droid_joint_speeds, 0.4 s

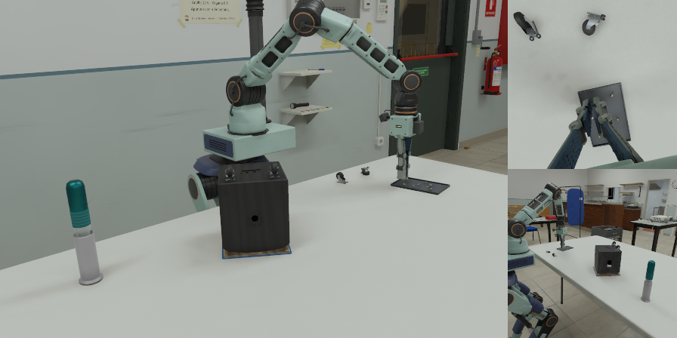R joints -3 47 38 94 142 -52 43, 500 256 802, 2 -3 -100, -23 97 -3, 6. Torso joints 279. Base. Camera 1296 -863 1216, -79 55 -28, 58 81 -5

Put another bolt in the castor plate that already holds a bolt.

[0.16, -0.12, -0.06, 0.11, -0.31, -0.02, -0.46, 1.00, 0.000, 0.000, 0.000, 0.000]
